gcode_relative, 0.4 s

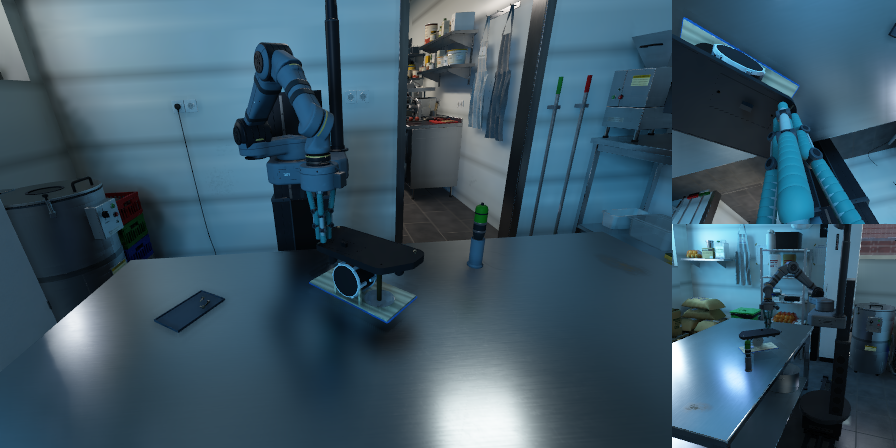R 479 97 154, 0 0 -100, 46 -89 0, 17. Base. Camera 1293 115 512, -93 2 -37, 4 100 -5

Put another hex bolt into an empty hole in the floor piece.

G91 G1 X0.2 Y0.5 Z-8.2
